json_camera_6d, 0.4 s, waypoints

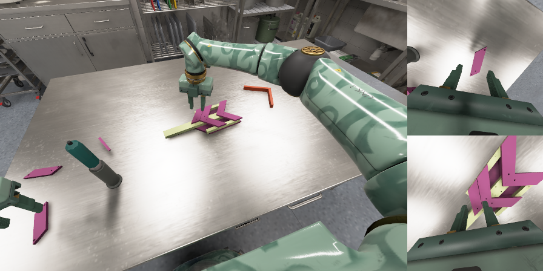R -25 -115 615, 0 62 78, 97 18 -14, 34. L -439 191 374, 0 62 78, -86 40 -31, 56. Base. Head -18 52. Camera 489, 0 -62 -79
{"right": {"position": [-0.025, -0.115, 0.615], "rotation": [0.229, -0.765, 0.603, 0.973, 0.178, -0.144], "gripper": 0.034}, "left": {"position": [-0.439, 0.191, 0.374], "rotation": [0.507, 0.673, -0.540, -0.862, 0.397, -0.315], "gripper": 0.056}, "base": [0.000, 0.000, 0.000], "head": [-0.321, 0.906]}

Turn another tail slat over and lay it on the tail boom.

{"right": {"position": [-0.025, -0.115, 0.615], "rotation": [0.229, -0.765, 0.602, 0.973, 0.178, -0.144], "gripper": 0.034}, "left": {"position": [-0.451, 0.202, 0.385], "rotation": [0.522, 0.669, -0.529, -0.853, 0.413, -0.319], "gripper": 0.056}, "base": [0.000, 0.000, 0.000], "head": [-0.319, 0.906]}
